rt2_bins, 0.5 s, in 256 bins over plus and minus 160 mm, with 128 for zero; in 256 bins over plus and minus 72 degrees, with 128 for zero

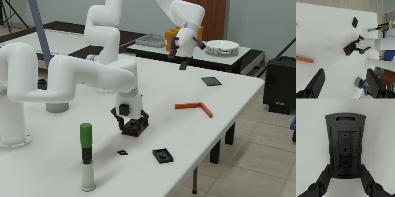R 411 -59 38, -2 14 -99, 99 12 0, 65. L 465 247 230, 0 -71 -71, -26 -68 68, 89. Camera 1199 -1410 786, -43 82 -37, 88 47 2

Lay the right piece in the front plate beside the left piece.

0 128 128 128 128 128 128 31 128 128 128 128 128 128 0
